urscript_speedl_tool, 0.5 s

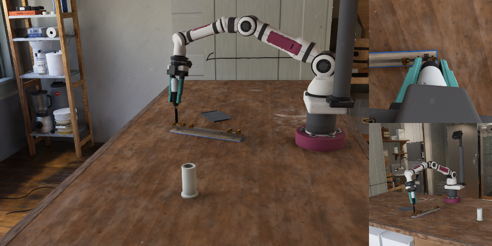R -56 379 1479, -15 97 -21, -81 0 58, 30. Camera 516, -1 31 95, 100 4 0

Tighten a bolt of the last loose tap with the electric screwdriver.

speedl(in_tool([-0.002, 0.000, 0.007, 0.00, 0.00, 0.00]), a=5)
rq_move(255)
